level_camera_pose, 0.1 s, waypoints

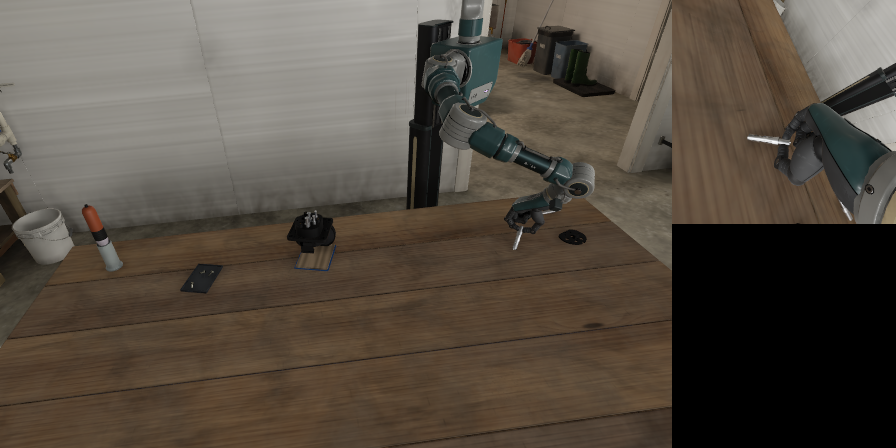R 497 724 987, 2 100 2, -77 0 64, 0, tips 18 36 106, 19 57 107, 6 44 68, -10 42 60, -22 40 54. Base. Camera 761, -3 56 83, 100 6 0
R624681497502600502423500564000t500500500i500500500m500500500r500500500l500500500 B500500500

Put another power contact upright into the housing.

R628670499518597515426504567000t501505497i501495497m500501495r500502496l500501497
